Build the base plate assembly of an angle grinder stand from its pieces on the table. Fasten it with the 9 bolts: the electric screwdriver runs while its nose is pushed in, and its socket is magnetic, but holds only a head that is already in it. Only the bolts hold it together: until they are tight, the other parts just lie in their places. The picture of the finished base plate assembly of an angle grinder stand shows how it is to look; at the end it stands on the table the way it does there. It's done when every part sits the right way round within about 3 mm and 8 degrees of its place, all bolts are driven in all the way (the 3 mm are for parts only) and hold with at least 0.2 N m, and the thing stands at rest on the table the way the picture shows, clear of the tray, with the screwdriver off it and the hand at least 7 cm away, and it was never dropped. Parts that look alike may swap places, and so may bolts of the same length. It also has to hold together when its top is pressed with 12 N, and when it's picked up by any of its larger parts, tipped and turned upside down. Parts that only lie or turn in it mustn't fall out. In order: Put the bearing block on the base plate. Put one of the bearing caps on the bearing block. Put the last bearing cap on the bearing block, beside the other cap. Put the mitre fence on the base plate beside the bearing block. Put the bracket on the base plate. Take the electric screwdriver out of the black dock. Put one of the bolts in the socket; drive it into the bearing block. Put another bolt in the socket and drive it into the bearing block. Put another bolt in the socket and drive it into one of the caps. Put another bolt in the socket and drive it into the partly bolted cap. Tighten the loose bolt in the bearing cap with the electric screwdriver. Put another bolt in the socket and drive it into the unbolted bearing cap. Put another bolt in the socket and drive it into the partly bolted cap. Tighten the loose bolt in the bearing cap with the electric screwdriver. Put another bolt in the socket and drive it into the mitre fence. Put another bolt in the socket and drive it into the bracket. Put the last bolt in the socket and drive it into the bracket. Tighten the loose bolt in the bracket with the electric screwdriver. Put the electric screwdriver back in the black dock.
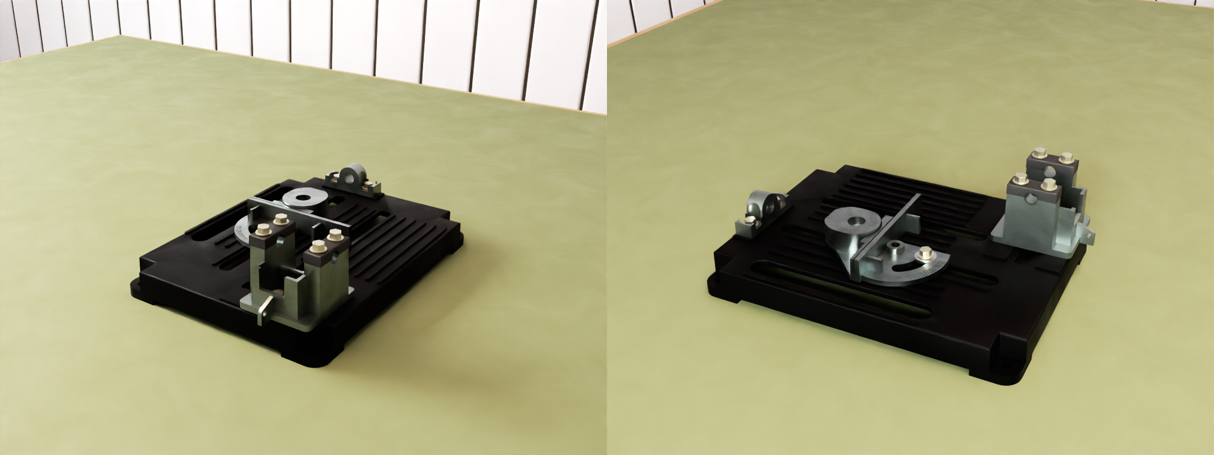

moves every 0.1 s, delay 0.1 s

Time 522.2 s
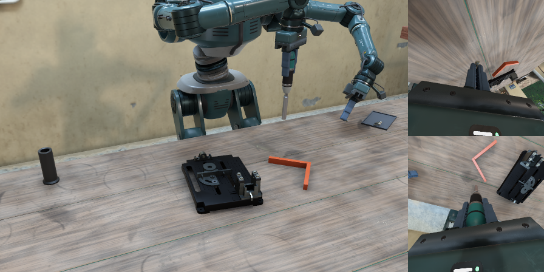C527 R563592535501600500439501421030e490549521 L620645568450578461475445420004e648571657

L467494481476524495500
L468494482475523495500
R500499500 L468495482474522494500
L469496482474521493500
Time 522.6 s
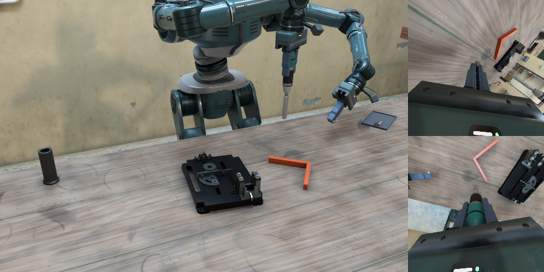C527 R563592535501600500439501421030e490549521 L609643560442568455452427452004e648576654

L469496482473520493500
L469496482473519493500
L469496483472518492500
L470496483471517491500
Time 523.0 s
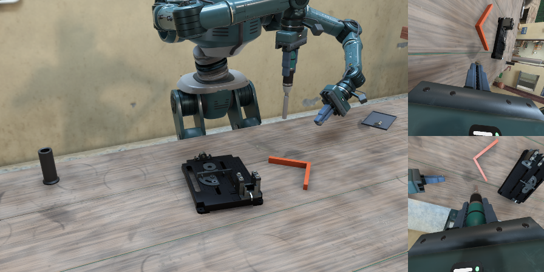C527 R563592535501600500439501421030e490549521 L594641551433553448435424505004e645588650

L471496483471516491500
L472495484471515491500
L473495485470514491500
L474496486469512490500
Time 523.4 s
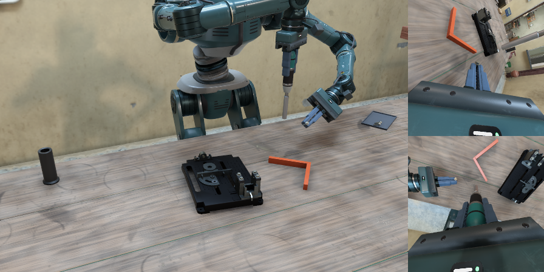C527 R563592535501600500439501421030e490549521 L581639544427539444433445549004e639601646

L475496486469511490500
L476496486470509490500
L476496487472508491500
L477497488476506492500
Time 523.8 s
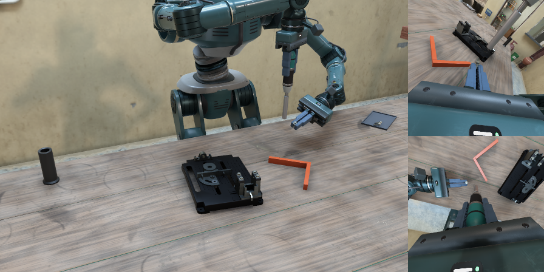C527 R563592535501600500439501421030e490549521 L572637539424526441436477573004e632610644

L479497488481504493500
L485498490488503496500
L491499494493502498500
L496500497
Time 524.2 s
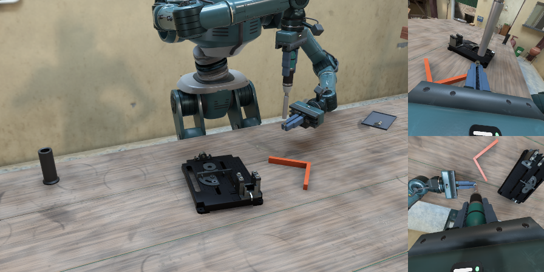C527 R563592535501600500439501421030e490549521 L564636534421517441440501580004e624618641

hold
hold
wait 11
R500501500
R500504500
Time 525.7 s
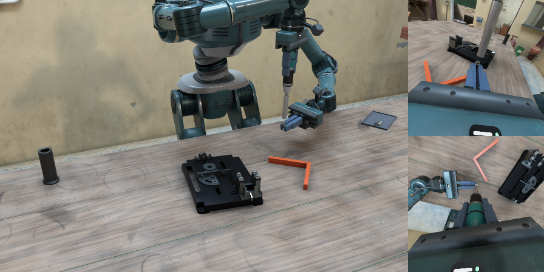C527 R563592535501600500439501421030e490550521 L564636534421517440440502580004e623619640

R500507500
R500509499
R500509499 L500499500
R500508500
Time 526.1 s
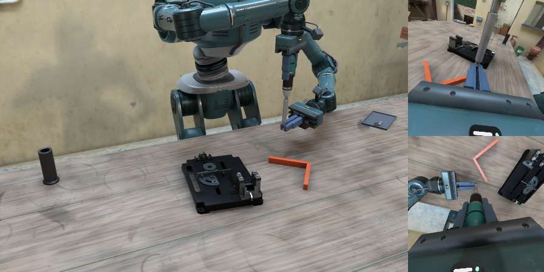C527 R563595535501600500439501421030e490551520 L564636534421517440440502580004e623619640

R500507500
R500508500 L500497500499500500500
R500507500
hold
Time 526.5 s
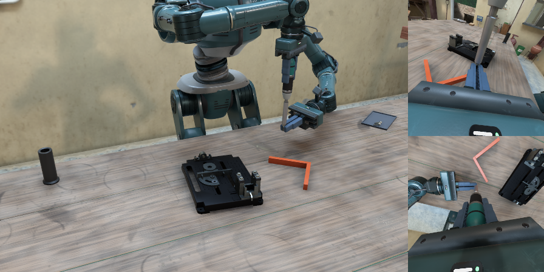C527 R563598535501600501439501421030e490553520 L564636534422518441440502580004e624619640

R500503500
R500502500
R500501500 L499498500
R500498500
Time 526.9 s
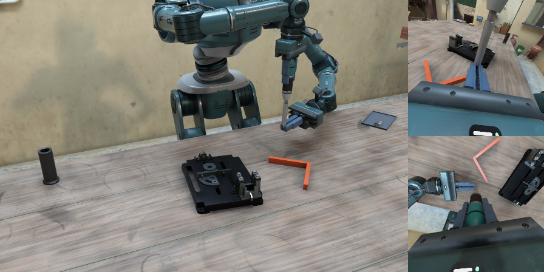C527 R563597535501600500439501421030e490552520 L564636534421517441440502580004e624619640

R500497500
hold
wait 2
R500500500
hold
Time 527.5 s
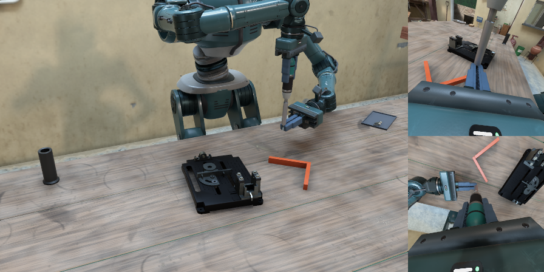C527 R563597535501600501439501421030e490552520 L564636534421517440440502580004e624619640

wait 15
L500500500500500500514
L500500500500500500506
hold
hold
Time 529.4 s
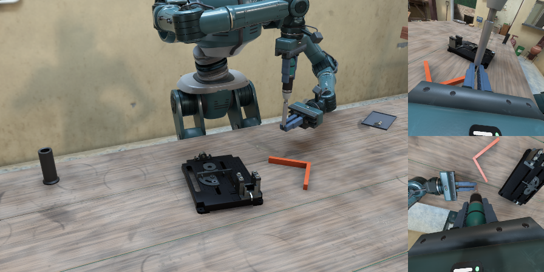C527 R563597535501600500439501421030e490552520 L564636534421517440440502580009e624619640

L501500501
R500496500 L504499503
R498493499 L511499508501500500500
R494491495 L521500514504499501500
R487491488 L530502518509498501500
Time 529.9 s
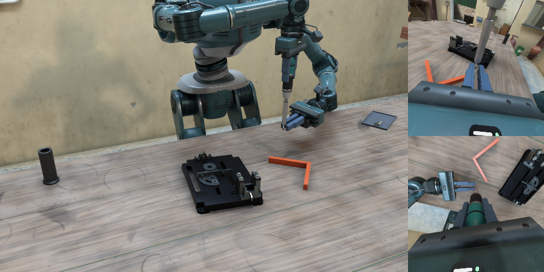C527 R563595534501600500439501421030e489551520 L567636536421518441440501580009e626617644

R477493479 L536504521516496501500
R469497472 L539505522523494502500
R464503467 L539506523529492503500
R463506466 L538506523531490503500
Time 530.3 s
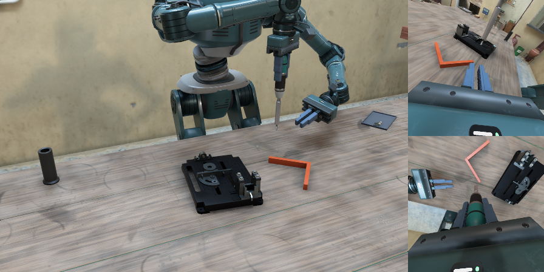C527 R552593525501600500439501421030e476552518 L582637545425532442434479573009e637603651

R462507467 L539506523531488503500
R461507467 L540507525531486502500
R461508467 L543507525531485501500
R461509468 L545508525530483501500
